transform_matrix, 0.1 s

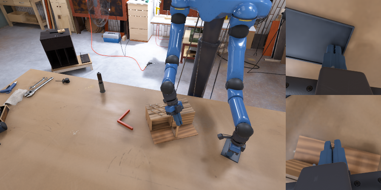R 696 150 154, 17 53 -83, 95 -30 0, 6. L 625 460 19, 0 0 -100, 100 10 0, 2. Base. Camera 1336 359 948, -60 -44 -67, -58 81 -1
right matrix: 0.250 0.954 0.168 0.696 0.795 -0.301 0.526 0.150 0.552 0.002 -0.834 0.154; gripper: 0.006
left matrix: -0.098 0.995 0.000 0.625 0.995 0.098 0.004 0.460 0.004 0.001 -1.000 0.019; gripper: 0.002
base: 0.000 0.000 0.000

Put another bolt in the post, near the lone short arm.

right matrix: 0.250 0.954 0.168 0.695 0.795 -0.301 0.526 0.150 0.552 0.002 -0.834 0.153; gripper: 0.000
left matrix: -0.099 0.995 -0.001 0.624 0.995 0.099 0.004 0.460 0.004 0.000 -1.000 0.037; gripper: 0.000
